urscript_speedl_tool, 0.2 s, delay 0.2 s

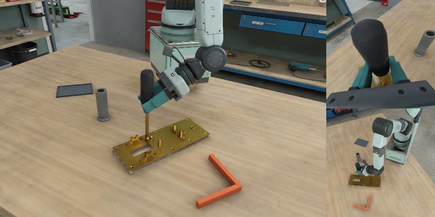R -36 353 593, -80 54 -26, -32 -1 95, 41. Camera 506, 2 53 85, 100 -4 0

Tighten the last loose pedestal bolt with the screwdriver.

speedl(in_tool([0.053, 0.000, -0.029, 0.00, 0.00, 0.00]), a=5)
rq_move(251)
